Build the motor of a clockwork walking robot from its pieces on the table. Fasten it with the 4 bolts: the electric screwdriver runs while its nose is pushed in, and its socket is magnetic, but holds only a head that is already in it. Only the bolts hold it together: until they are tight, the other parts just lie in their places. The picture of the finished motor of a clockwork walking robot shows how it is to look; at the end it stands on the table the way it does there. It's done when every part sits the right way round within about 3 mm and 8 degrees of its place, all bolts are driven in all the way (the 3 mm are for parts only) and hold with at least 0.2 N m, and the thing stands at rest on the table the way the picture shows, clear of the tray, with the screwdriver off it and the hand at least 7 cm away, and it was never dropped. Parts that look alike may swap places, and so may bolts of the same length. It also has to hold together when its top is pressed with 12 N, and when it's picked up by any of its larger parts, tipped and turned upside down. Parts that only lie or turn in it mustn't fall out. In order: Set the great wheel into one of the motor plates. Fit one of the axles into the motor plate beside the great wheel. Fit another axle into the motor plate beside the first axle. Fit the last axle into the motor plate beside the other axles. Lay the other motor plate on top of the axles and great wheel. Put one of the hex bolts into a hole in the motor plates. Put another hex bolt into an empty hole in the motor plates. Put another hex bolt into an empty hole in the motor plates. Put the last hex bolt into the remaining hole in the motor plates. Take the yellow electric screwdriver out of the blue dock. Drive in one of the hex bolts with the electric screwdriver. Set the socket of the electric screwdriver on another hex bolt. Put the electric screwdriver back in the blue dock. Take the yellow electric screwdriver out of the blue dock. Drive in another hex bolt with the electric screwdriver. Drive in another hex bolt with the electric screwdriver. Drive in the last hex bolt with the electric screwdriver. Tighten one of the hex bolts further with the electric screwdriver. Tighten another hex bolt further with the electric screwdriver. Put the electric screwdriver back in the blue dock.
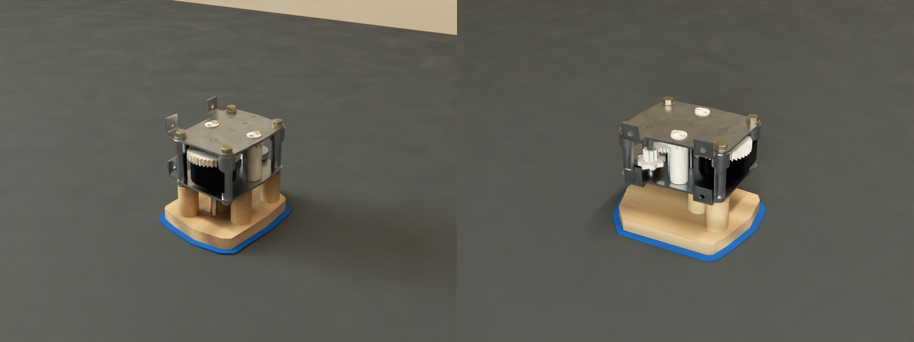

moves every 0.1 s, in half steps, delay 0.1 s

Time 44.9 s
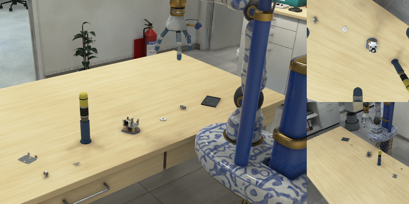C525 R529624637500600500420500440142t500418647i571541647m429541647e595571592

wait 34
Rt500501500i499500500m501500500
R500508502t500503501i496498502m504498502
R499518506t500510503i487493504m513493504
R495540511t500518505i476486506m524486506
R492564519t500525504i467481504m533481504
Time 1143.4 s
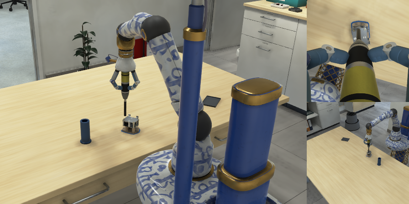C525 R477668635499600500588501548029t500478632i523510632m483511632e507583562

R521498509493500515500
R526498510489500520500
R530500511489500524500
R535504510488500526500
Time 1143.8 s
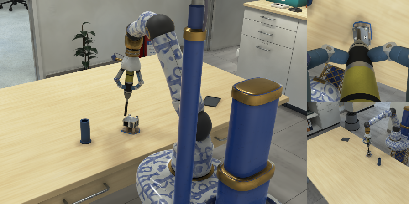C525 R481668636488599494587513547029t500478632i523510632m483511632e511583565

R537508510486500528500
R534512512485500530500
R534514514485500530500
R532514511486500526500
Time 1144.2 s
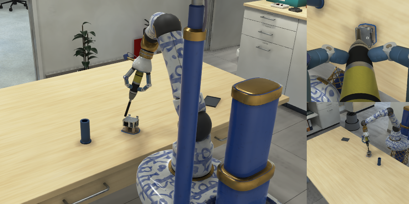C525 R488670638468593484582536545029t500478632i523510632m483511632e517584572

R528516510489500524500
R523514507489500520500
R520512504490500516500
R514510503494500511500
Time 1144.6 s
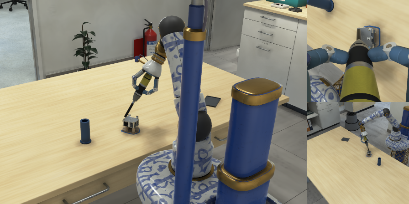C525 R493673640452584476574554541029t500478632i523510632m483511632e522588581

R509506504496502507500
R502504500
R498504498
R497502497e490502500
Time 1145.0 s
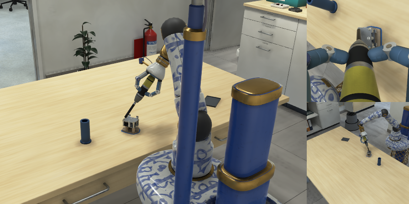C525 R495675641447580473570560538029t500478632i523510632m483511632e523590584

R497502497
hold
hold
hold
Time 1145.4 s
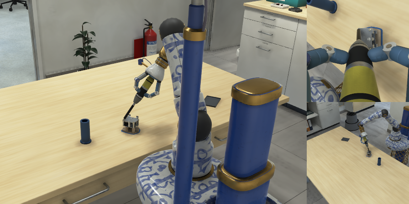C525 R494676641447580473571560538029t500478632i523510632m483511632e522590584

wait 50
R500498500
R498500500
hold
hold
hold
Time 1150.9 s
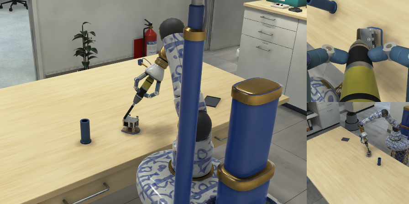C525 R494677640447580473571560538029t500478632i523510632m483511632e522590584

hold
hold
hold
hold
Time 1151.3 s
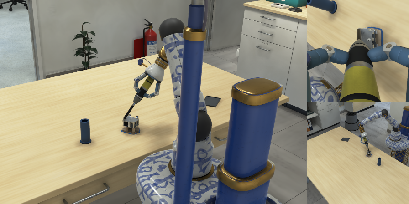C525 R494677640447580473571560538029t500478632i523510632m483511632e522590584

hold
hold
hold
hold
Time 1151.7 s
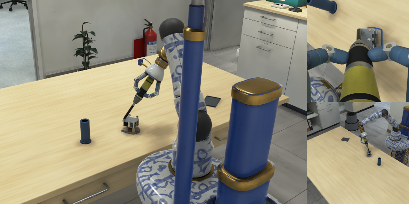C525 R494677640447580473571560538029t500478632i523510632m483511632e522590584

hold
hold
hold
hold
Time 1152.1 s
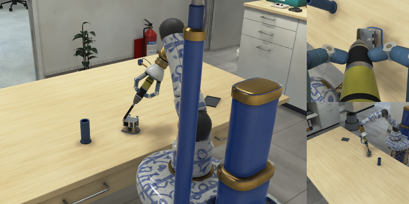C525 R494677640447580473571560538029t500478632i523510632m483511632e522590584

hold
hold
hold
hold
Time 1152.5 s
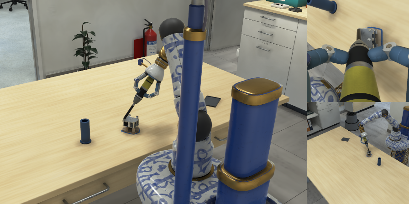C525 R494677640447580473571560538029t500478632i523510632m483511632e522590584

hold
hold
hold
hold
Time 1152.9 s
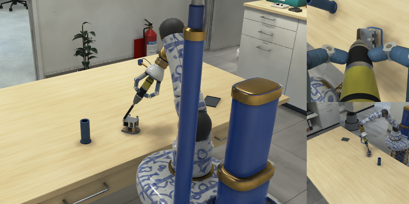C525 R494677640447580473571560538029t500478632i523510632m483511632e522590584

hold
hold
hold
hold
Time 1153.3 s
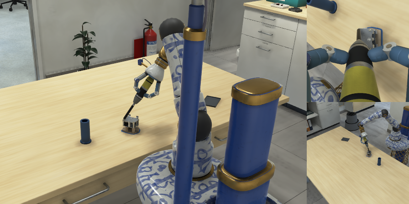C525 R494677640447580473571560538029t500478632i523510632m483511632e522590584

hold
hold
hold
R500498500
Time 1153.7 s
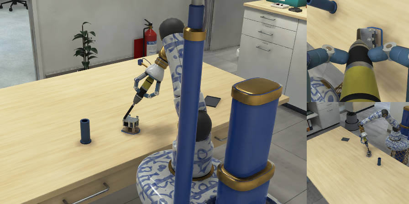C525 R494677640447580473571560538029t500478632i523510632m483511632e522590584

hold
hold
hold
hold
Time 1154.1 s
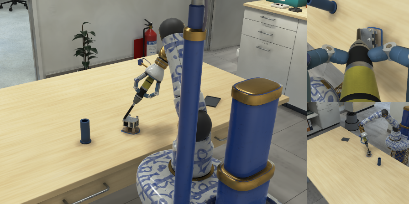C525 R494677641447580473571559538029t500478632i523510632m483511632e522590584

hold
hold
hold
hold
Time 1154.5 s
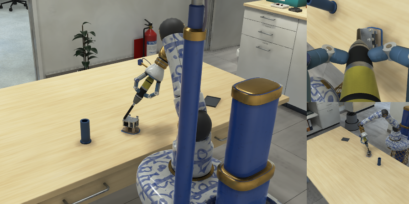C525 R494677641447580473571559538029t500478632i523510632m483511632e522590584

hold
hold
hold
Rm518488486
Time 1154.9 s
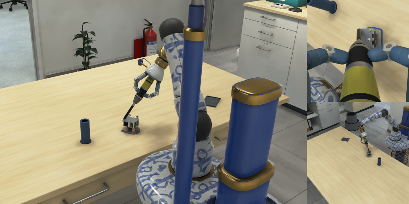C525 R494677641447580473571559538029t500478632i523510632m483511632e522590584

hold
hold
hold
hold
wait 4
